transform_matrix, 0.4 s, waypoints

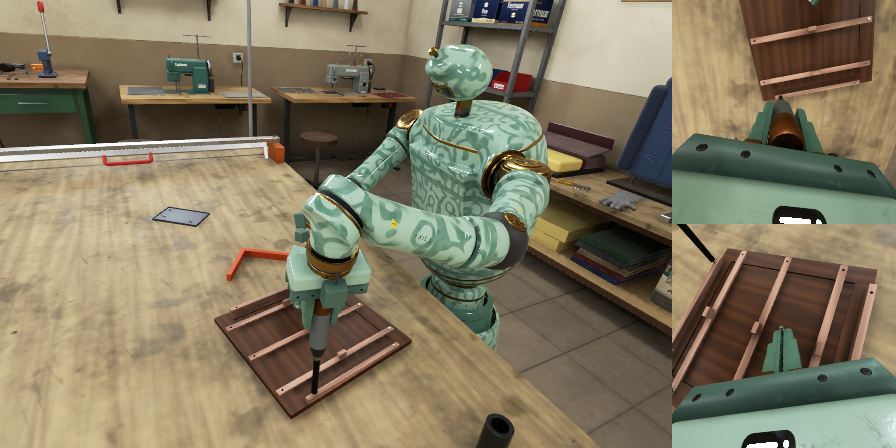R 594 203 40, 44 55 -71, 78 -63 -1, 2. L 624 421 190, -1 -22 -98, -100 3 0, 30. Base. Camera 786 879 598, -32 -83 -45, -94 32 8
right matrix: 0.449 0.779 0.438 0.594 0.552 -0.627 0.550 0.203 0.703 -0.005 -0.711 0.040; gripper: 0.002
left matrix: -0.032 -0.999 -0.007 0.624 -0.975 0.033 -0.220 0.421 0.220 0.000 -0.976 0.190; gripper: 0.030
base: 0.000 0.000 0.000

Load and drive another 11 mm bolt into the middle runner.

right matrix: 0.523 0.778 0.348 0.563 0.643 -0.629 0.437 0.192 0.559 -0.005 -0.829 0.043; gripper: 0.000
left matrix: -0.035 -0.999 -0.008 0.624 -0.975 0.036 -0.219 0.421 0.219 0.000 -0.976 0.186; gripper: 0.000
